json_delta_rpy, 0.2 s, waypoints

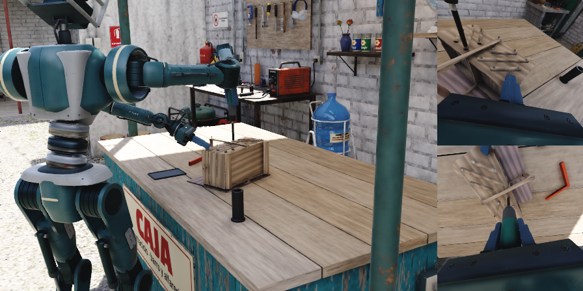R 556 -378 323, 14 -10 -99, 58 82 0, 32. L 421 -312 169, 12 -87 -47, -99 -13 -1, 0. Base. Camera -1197 -972 599, 91 34 -24, 35 -94 -3

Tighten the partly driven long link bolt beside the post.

{"right": {"position": {"x": 0.1, "y": -0.5, "z": -5.2}, "rotation": {"roll": 0.1, "pitch": 0.1, "yaw": -0.2}, "grip": 0.00}, "left": {"position": {"x": 0.1, "y": -0.5, "z": 0.0}, "rotation": {"roll": 0.1, "pitch": 0.1, "yaw": -0.5}}, "base": {"forward": -0.3, "left": -0.4, "turn_left": 0.0}}
